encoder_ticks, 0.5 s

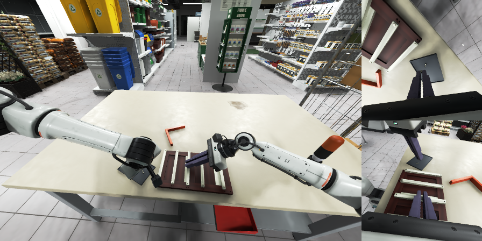R joints 55 39 -72 93 -80 51 -53, 471 -7 38, 2 75 -66, 100 -2 1, 7. L joints 99 32 -119 122 -120 83 -32, 442 192 51, 39 28 -88, -77 62 -14, 6. Torso joints 308. Base. Head 4 38. Camera 155 6 530, 79 6 -61, 7 -100 0
2679,2491,1232,3106,1142,2626,1448,7,3172,2415,694,3435,684,2997,1689,6,308,0,0,2048,2094,2480

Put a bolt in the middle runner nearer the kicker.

2678,2488,1225,3100,1134,2629,1451,9,3129,2442,810,3412,799,2902,1765,0,308,0,0,2048,2093,2480
